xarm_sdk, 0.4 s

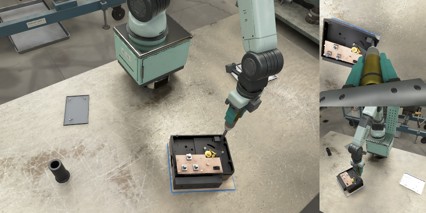R 468 -4 220, 2 1 -100, 1 100 1, 34. Camera 662 -489 829, -46 40 -80, 57 82 8
arm.set_servo_cartesian([468.3, -4.1, 220.3, 179.2, 0.9, 179.7])
arm.set_gripper_position(304)

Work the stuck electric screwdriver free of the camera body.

arm.set_servo_cartesian([472.5, -10.5, 224.2, 177.2, -0.7, 179.9])
arm.set_gripper_position(215)
